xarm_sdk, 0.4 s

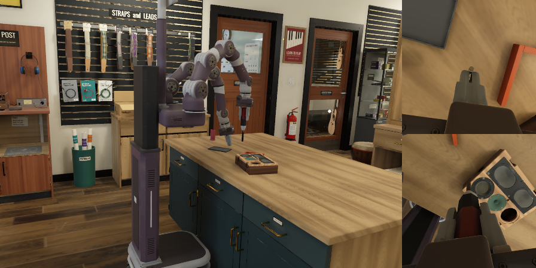R 459 -48 280, 0 0 -100, 70 -71 0, 32. L 490 155 73, 29 -2 -96, 65 -73 21, 2. Base. Camera -626 -1690 554, 43 88 -19, 90 -43 3
right.set_servo_cartesian([459.1, -47.8, 279.9, -179.9, -0.2, 44.4])
right.set_gripper_position(285)
left.set_servo_cartesian([490.0, 154.6, 72.7, 167.4, -11.6, 44.2])
left.set_gripper_position(15)
base.move(0.0, 0.0, 0.0)

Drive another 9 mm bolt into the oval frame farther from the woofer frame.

right.set_servo_cartesian([459.3, -48.4, 280.2, -179.9, -0.3, 44.4])
right.set_gripper_position(0)
left.set_servo_cartesian([476.3, 94.0, 84.3, 161.6, -28.5, 22.0])
left.set_gripper_position(0)
base.move(-0.1, 0.1, 0.0)
